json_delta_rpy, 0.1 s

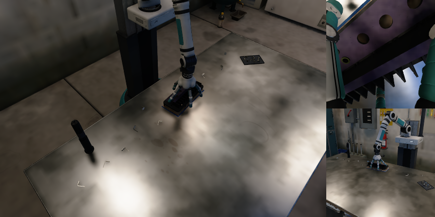R 546 -171 41, 2 1 -100, 100 10 2, 158, tips 0 -90 147, 111 -36 131, 53 73 147, -53 73 147, -111 -36 130. Base. Camera 1099 -891 973, -47 45 -76, 70 71 -1

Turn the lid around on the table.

{"arm": {"position": {"x": 0.4, "y": 0.1, "z": -1.9}}}
